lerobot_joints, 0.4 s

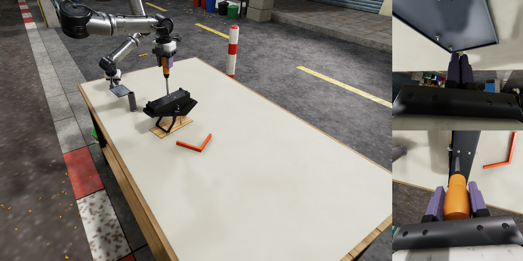R joints 61 27 -82 87 64 -83 -31, 530 -110 341, 0 0 -100, 100 2 0, 37. L joints 11 10 -109 78 26 -89 36, -5 77 48, -20 45 -87, -91 -42 -1, 2. Torso joints 636. Base. Camera 1166 -1004 788, -37 70 -61, 88 47 0
{"right_j1.pos": 60.6, "right_j2.pos": 26.7, "right_j3.pos": -81.8, "right_j4.pos": 87.1, "right_j5.pos": 64.4, "right_j6.pos": -83.0, "right_j7.pos": -30.9, "right_grip.pos": 39, "left_j1.pos": 11.2, "left_j2.pos": 10.1, "left_j3.pos": -109.3, "left_j4.pos": 77.8, "left_j5.pos": 26.4, "left_j6.pos": -88.7, "left_j7.pos": 36.2, "left_grip.pos": 2, "t1.pos": 635.6, "forward.pos": 0.0, "left.pos": 0.0, "turn_left.pos": 0.0}

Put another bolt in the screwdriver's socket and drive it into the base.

{"right_j1.pos": 60.5, "right_j2.pos": 26.5, "right_j3.pos": -82.3, "right_j4.pos": 86.5, "right_j5.pos": 64.3, "right_j6.pos": -82.4, "right_j7.pos": -31.0, "right_grip.pos": 0, "left_j1.pos": 14.3, "left_j2.pos": 19.5, "left_j3.pos": -103.7, "left_j4.pos": 89.9, "left_j5.pos": 19.8, "left_j6.pos": -77.6, "left_j7.pos": 47.1, "left_grip.pos": 0, "t1.pos": 635.2, "forward.pos": 0.0, "left.pos": 0.0, "turn_left.pos": 0.0}
